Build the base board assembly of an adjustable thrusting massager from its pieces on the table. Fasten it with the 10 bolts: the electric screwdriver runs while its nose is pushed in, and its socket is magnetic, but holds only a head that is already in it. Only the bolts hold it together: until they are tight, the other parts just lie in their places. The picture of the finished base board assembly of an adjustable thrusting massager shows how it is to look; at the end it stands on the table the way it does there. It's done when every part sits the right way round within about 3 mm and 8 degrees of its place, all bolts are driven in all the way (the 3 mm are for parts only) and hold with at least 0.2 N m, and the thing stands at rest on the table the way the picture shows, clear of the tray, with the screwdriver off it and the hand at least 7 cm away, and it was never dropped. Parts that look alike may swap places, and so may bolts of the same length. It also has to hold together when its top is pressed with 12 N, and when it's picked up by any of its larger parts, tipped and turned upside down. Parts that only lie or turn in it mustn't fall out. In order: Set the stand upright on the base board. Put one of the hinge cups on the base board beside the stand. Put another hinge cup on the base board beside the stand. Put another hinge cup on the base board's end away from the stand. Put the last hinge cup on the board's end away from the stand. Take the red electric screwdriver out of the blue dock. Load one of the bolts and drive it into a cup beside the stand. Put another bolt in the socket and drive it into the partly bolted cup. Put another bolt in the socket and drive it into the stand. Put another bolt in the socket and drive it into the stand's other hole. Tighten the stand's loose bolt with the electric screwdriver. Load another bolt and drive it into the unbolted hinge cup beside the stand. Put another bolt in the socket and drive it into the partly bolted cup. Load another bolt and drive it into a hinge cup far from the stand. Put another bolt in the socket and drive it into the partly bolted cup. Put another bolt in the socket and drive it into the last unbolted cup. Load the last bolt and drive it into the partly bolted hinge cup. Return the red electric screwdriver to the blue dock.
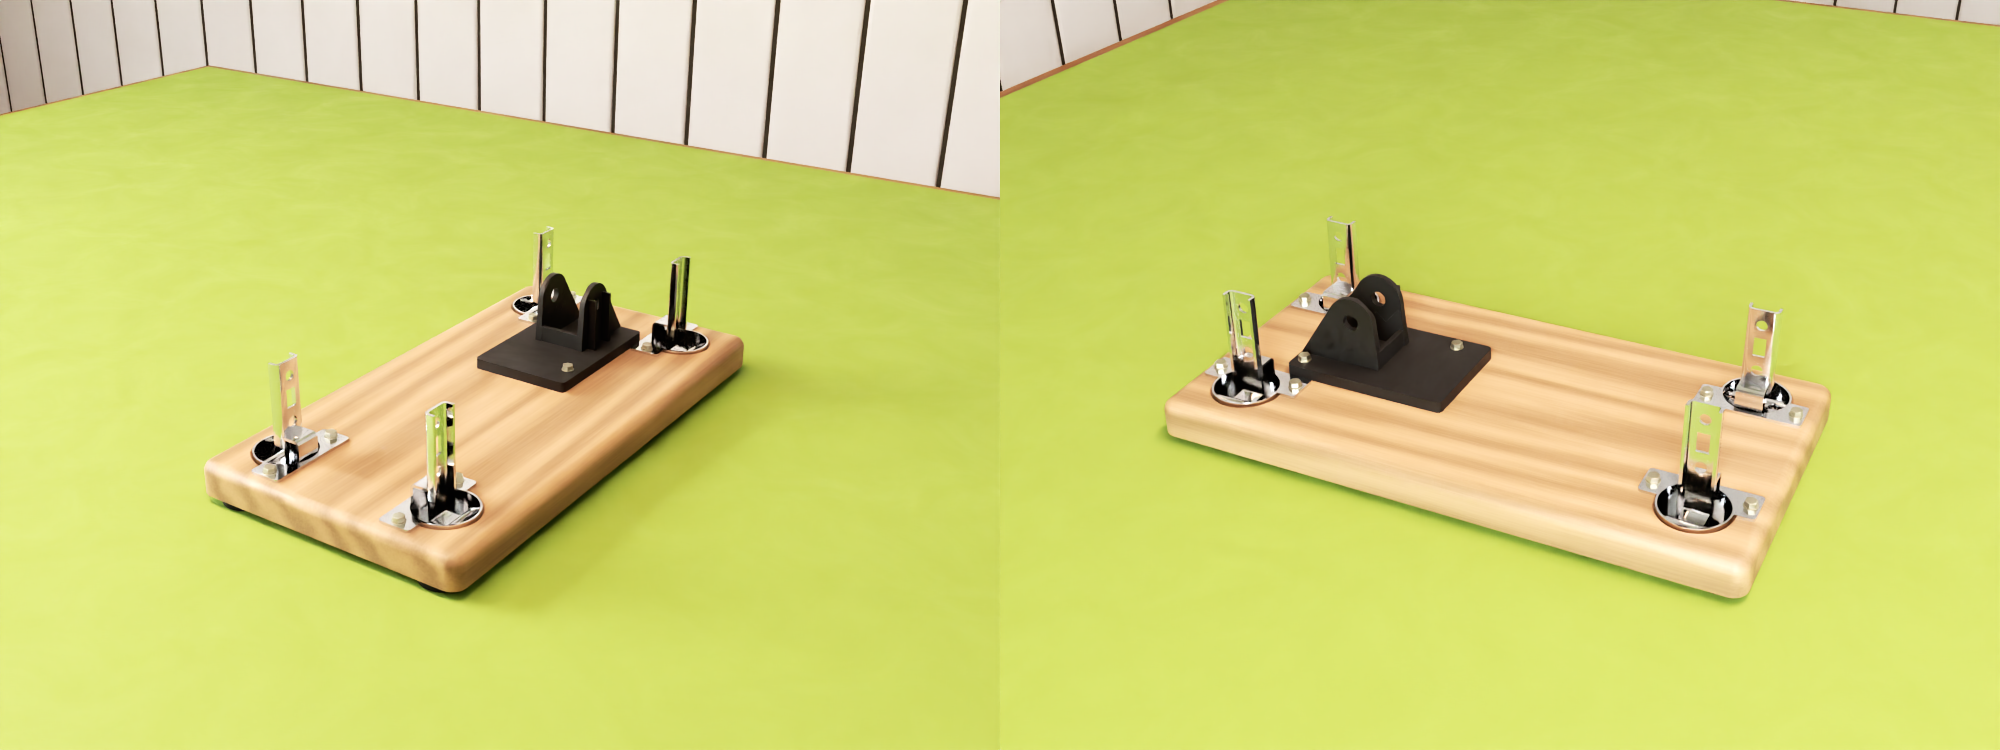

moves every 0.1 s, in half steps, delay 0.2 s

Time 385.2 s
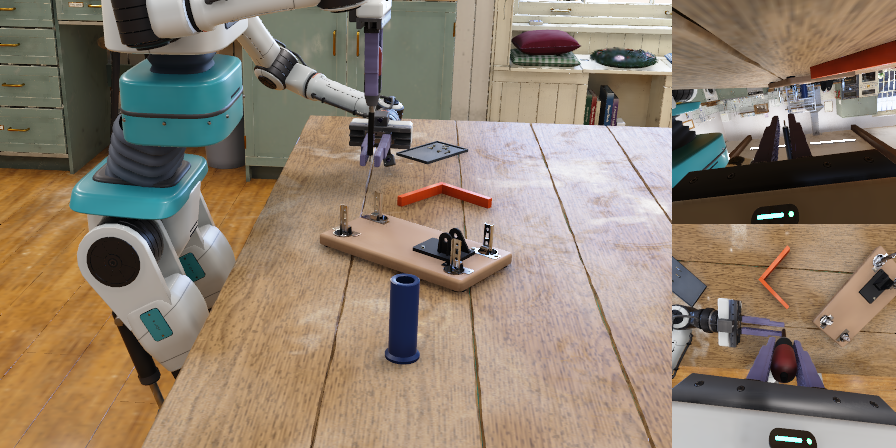C521 R517596675498600501482500402033e502538601 L516633675481504402598500481017e467607776

R534492425500472500500 L539508577536500480500
R537498414500466500500 L549512586547500475492
R542500408500464500500 L553514592555502471500
R546498407500464500500 L553516594556504471500
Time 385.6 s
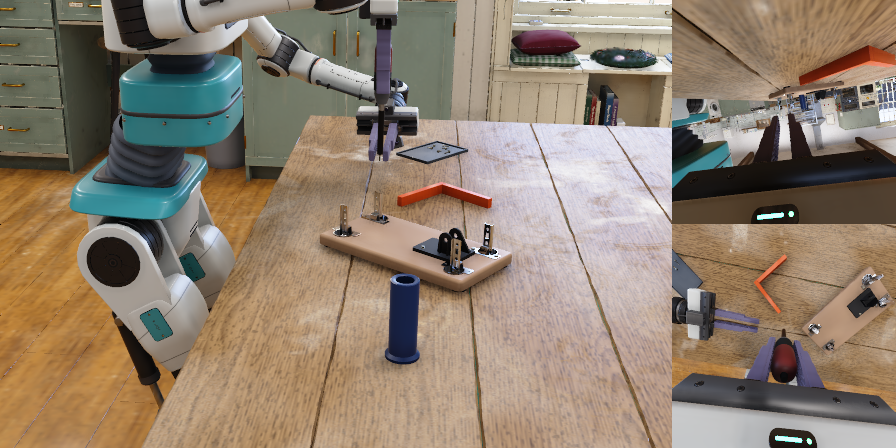C521 R522593664498600501497501400033e501538592 L522634688482522404598494481017e468599782

R549496409500464500500 L556514595557504473500
R549494409500464500500 L559512598557506475500
R548498407498462501500 L555510601558508477500
R552500408498462499500 L552508604558508477500
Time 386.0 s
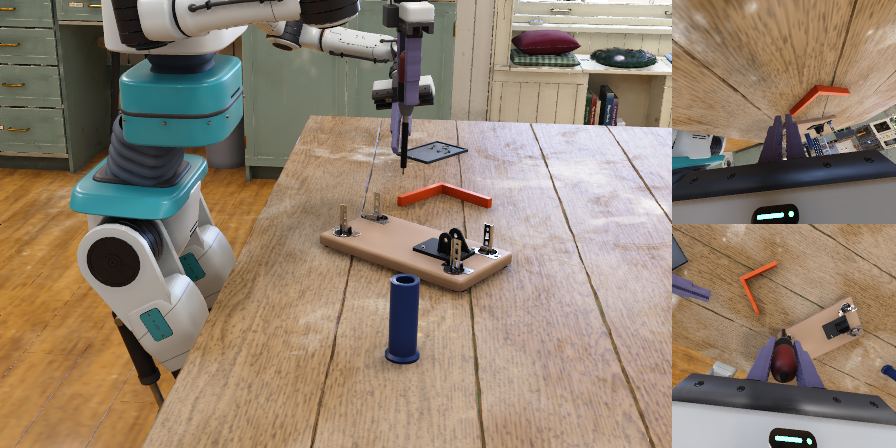C521 R532593643498600501525501403033e496540577 L534637709490563423595483474007e473586789

R552500408499464498500 L552506604558510479500
R548498405499464498500 L551502602559512482500
R546496405500462500500 L553502602560512484500
R542498408500464500500 L554504604560512484500
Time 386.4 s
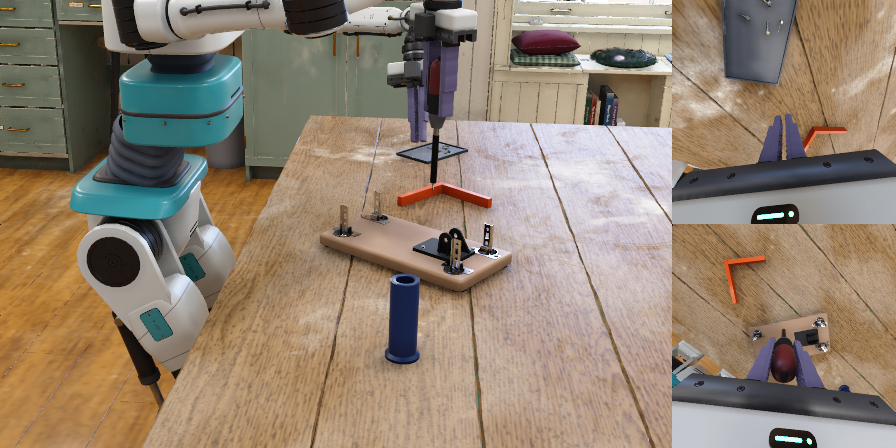C521 R543593621498600500551501414033e492542569 L547639733500591458589481459007e479578789

R536508424499470498500 L549506595555512488500
R526518442499478498500 L542510580547510492500
R516532467499486498500 L529522555534508495500
R507542488 L516534529520504497500
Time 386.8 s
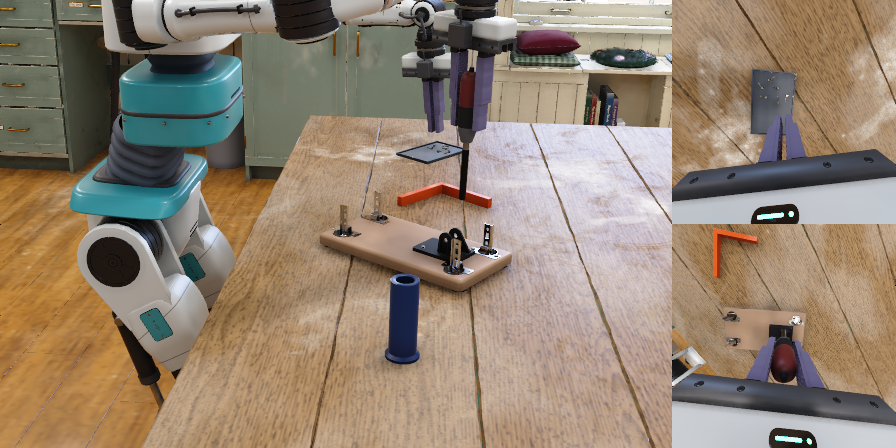C521 R553594601498600500572502430033e490543565 L559639756508600501583493445007e486575786

R502544499 L505532511
R500542500 L500522500
R498532501 L499512498
R501520502
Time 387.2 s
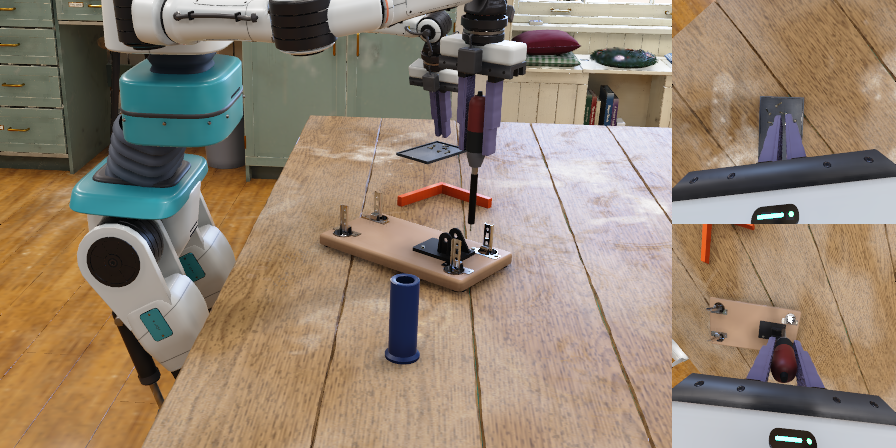C521 R555603596499600500576501435033e489547563 L563644765511598517581501442007e488576783

R501508502
hold
hold
hold
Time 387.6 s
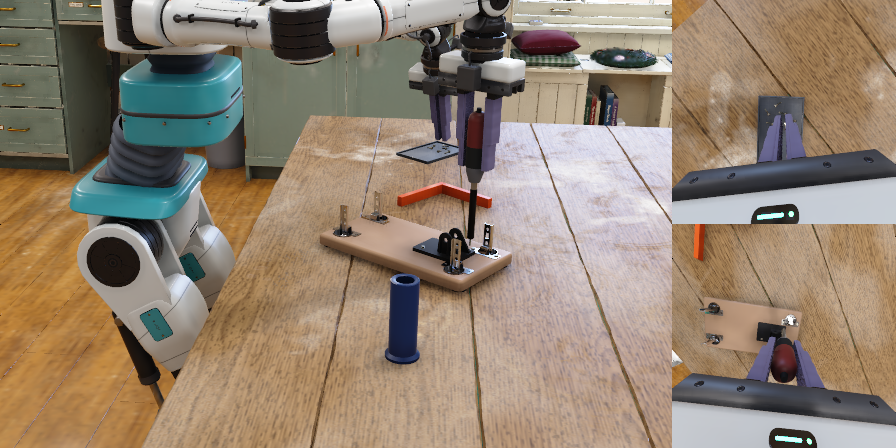C521 R555608596499600500576501435033e489550563 L563646764511598517581501442007e488577783

hold
hold
hold
hold
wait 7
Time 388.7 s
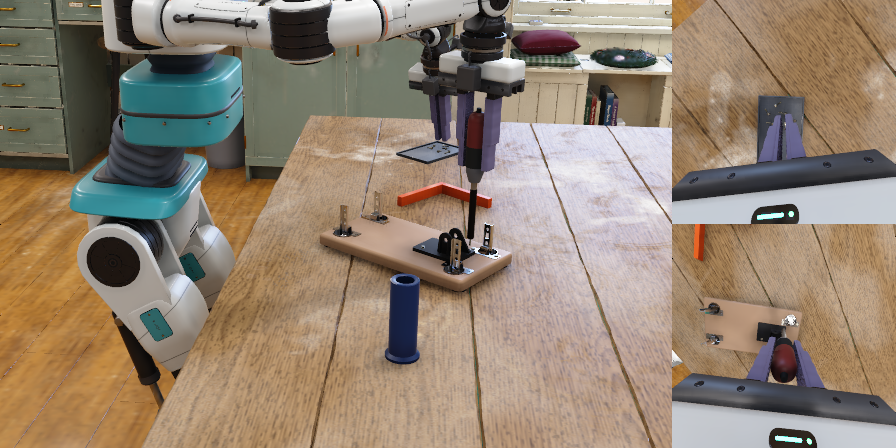C521 R555608596499600500576501435033e489550563 L563646764511598517581501442007e488577783

hold
hold
hold
hold
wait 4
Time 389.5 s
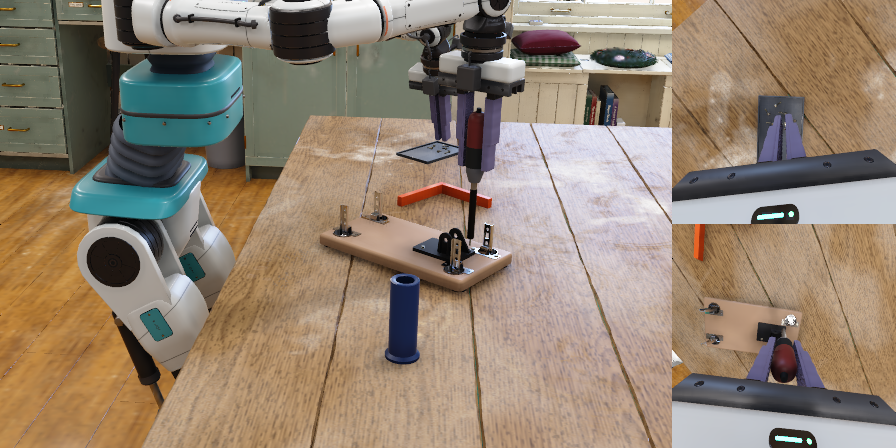C521 R555608596499600500576501435033e489550563 L563646764511598517581501442007e488577783

hold
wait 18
R500504500
R502512501
R502512501
